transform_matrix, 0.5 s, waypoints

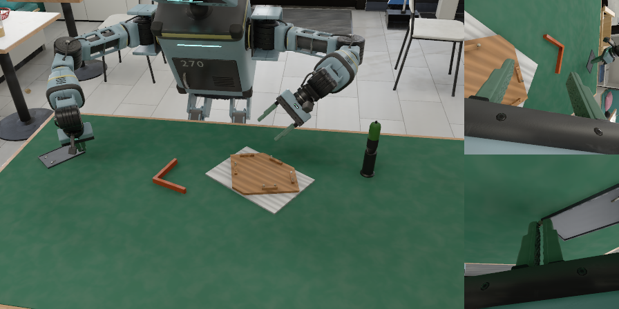R 528 -376 813, -41 -20 -89, 50 -86 -4, 6. L 574 317 984, 33 -72 -61, -26 -69 67, 69. Base. Camera 1769 449 1752, -79 -17 -59, -18 98 -4
right matrix: 0.760 0.504 -0.411 0.528 0.464 -0.863 -0.201 -0.376 -0.456 -0.038 -0.889 0.813; gripper: 0.006
left matrix: 0.908 -0.256 0.332 0.574 0.066 -0.694 -0.717 0.317 0.414 0.673 -0.613 0.984; gripper: 0.069
base: 0.000 0.000 0.000

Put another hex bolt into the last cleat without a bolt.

right matrix: 0.782 0.621 -0.054 0.501 0.622 -0.783 0.002 -0.185 -0.041 -0.035 -0.999 0.831; gripper: 0.000
left matrix: 0.908 -0.256 0.332 0.575 0.066 -0.695 -0.716 0.317 0.414 0.672 -0.614 0.984
